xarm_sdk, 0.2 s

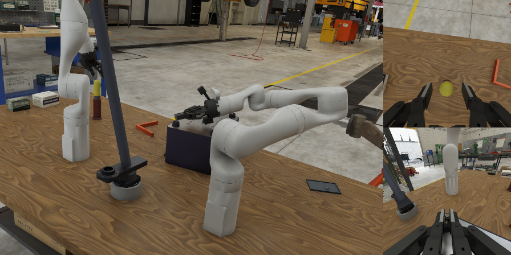R 313 22 198, -68 68 -28, 72 69 -8, 8. L 406 618 239, 49 8 -87, 16 -99 0, 57. Camera -730 -706 627, 79 51 -35, 57 -82 10
right.set_servo_cartesian([312.7, 22.2, 198.0, -164.3, -73.1, 118.4])
right.set_gripper_position(83)
left.set_servo_cartesian([406.0, 617.6, 238.8, 179.8, -29.8, 9.2])
left.set_gripper_position(563)

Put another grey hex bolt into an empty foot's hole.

right.set_servo_cartesian([312.3, 22.1, 194.1, -164.3, -73.0, 118.5])
right.set_gripper_position(0)
left.set_servo_cartesian([406.0, 617.7, 238.9, 179.8, -29.8, 9.2])
